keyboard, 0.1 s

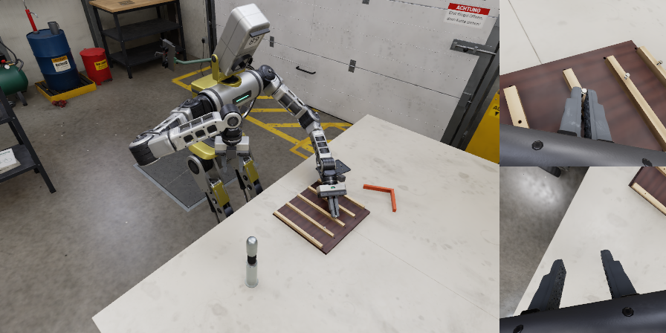R -58 703 851, 0 100 0, 100 0 -1, 44. L 351 971 881, 10 60 -79, -99 -1 -13, 6. Base. Camera 1011, 0 63 77, 100 0 0

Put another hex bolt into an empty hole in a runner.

L> z15
